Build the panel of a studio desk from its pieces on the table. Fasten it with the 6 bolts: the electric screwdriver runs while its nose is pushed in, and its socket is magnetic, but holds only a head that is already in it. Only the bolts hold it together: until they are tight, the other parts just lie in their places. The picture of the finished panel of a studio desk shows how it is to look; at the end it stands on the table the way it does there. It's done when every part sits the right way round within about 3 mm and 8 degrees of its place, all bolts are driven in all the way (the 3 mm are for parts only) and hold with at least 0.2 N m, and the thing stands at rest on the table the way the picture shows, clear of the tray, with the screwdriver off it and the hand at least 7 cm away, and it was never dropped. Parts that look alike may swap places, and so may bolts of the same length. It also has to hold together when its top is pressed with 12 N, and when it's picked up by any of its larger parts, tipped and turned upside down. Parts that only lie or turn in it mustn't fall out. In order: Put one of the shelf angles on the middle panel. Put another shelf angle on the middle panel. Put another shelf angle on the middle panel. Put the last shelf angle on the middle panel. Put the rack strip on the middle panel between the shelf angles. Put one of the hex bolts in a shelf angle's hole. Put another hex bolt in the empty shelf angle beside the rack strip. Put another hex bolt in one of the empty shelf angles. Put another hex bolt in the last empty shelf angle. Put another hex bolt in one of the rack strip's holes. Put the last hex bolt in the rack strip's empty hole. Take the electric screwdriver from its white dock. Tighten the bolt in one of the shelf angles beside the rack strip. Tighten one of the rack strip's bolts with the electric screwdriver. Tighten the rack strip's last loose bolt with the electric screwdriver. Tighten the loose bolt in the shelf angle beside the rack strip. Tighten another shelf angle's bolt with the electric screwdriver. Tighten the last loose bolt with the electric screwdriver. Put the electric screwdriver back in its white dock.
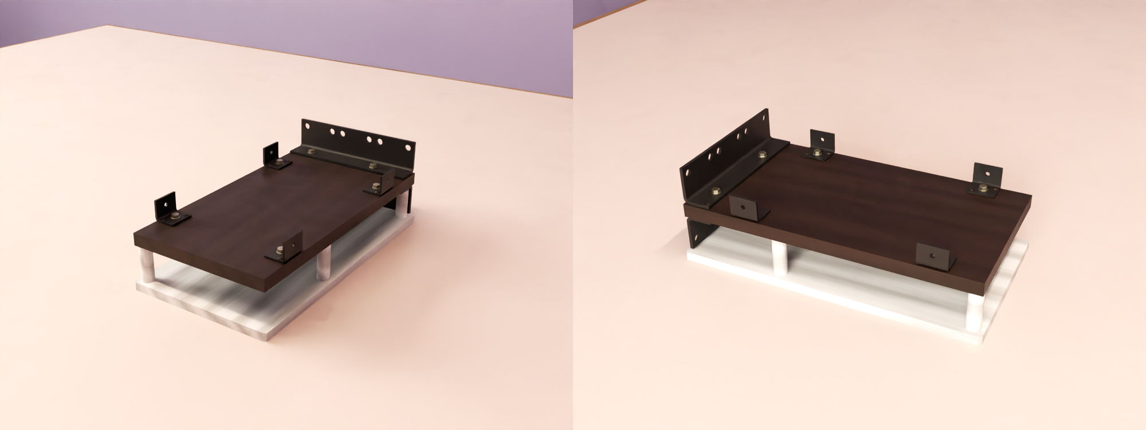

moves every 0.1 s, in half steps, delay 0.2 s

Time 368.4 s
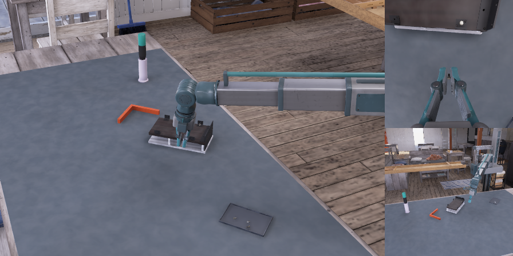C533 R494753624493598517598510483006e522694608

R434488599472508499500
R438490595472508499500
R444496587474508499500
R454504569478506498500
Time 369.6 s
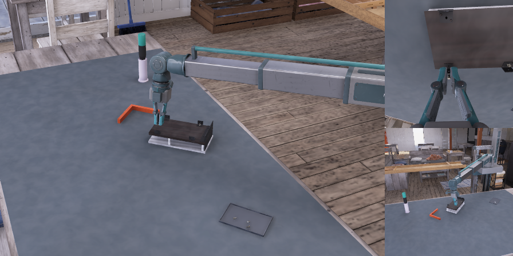C533 R473752656495599486596501472006e498694654

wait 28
R500502500
R500506502
R500512502
R500520504
R500526504
R502528504
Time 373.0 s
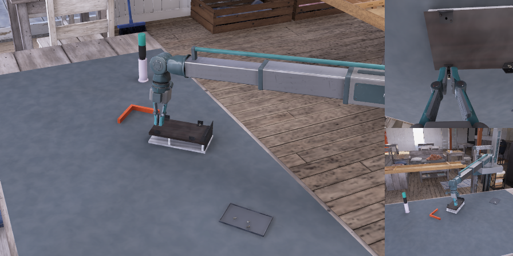C533 R473753656495599486596501472006e498695654

R500526504
R500520502
R500512502
R500506500
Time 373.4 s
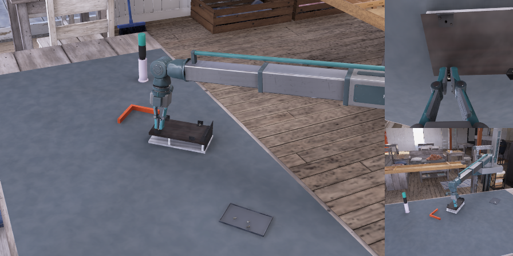C533 R473758657495599486596501472006e498699655

hold
R500502500
hold
hold
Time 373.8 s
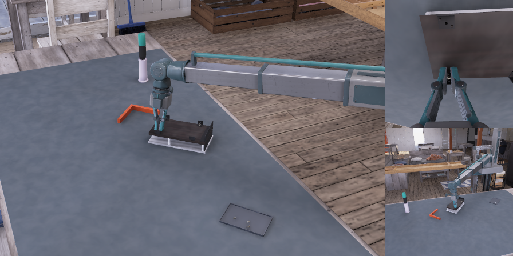C533 R473759657495599486596501472006e498700655

hold
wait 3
R500502498
R500502494
R498502492
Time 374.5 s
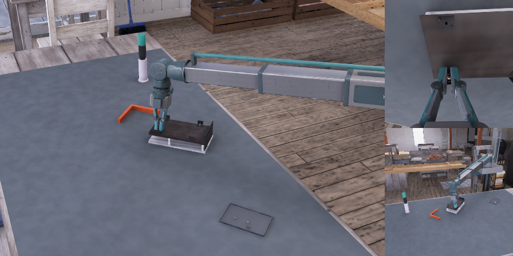C533 R473759657495599486596501472006e498700655

R498502492
hold
R502502498
R500502502
